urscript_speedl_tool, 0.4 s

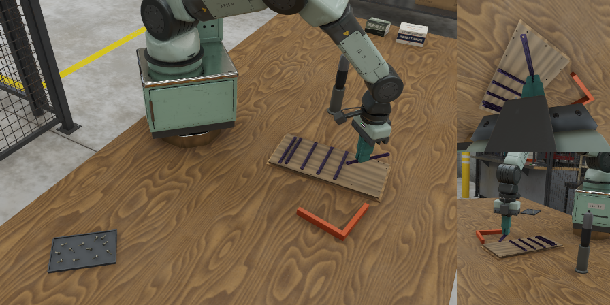R 362 728 850, 0 100 0, 30 0 -95, 3. Camera 809, 1 65 76, 100 -1 0

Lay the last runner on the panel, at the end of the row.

speedl(in_tool([-0.015, 0.013, 0.006, 0.00, 0.00, -0.72]), a=5)
rq_move(255)
